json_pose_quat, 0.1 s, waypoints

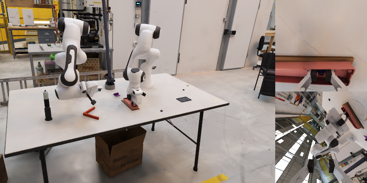R 505 -269 215, 0 100 0, -71 0 -71, 28. L 450 27 27, -3 0 -100, 100 0 -3, 18. Camera 1811 -701 746, -81 45 -37, 47 88 5
{"right": {"position": [0.505, -0.269, 0.215], "rotation": [0.655, -0.652, 0.271, 0.270], "gripper": 0.028}, "left": {"position": [0.450, 0.027, 0.027], "rotation": [0.012, -0.706, -0.708, 0.008], "gripper": 0.018}}

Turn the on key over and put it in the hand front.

{"right": {"rotation": [0.654, -0.651, 0.272, 0.272]}, "left": {"position": [0.450, 0.027, 0.026], "rotation": [0.015, -0.707, -0.707, 0.011], "gripper": 0.032}}
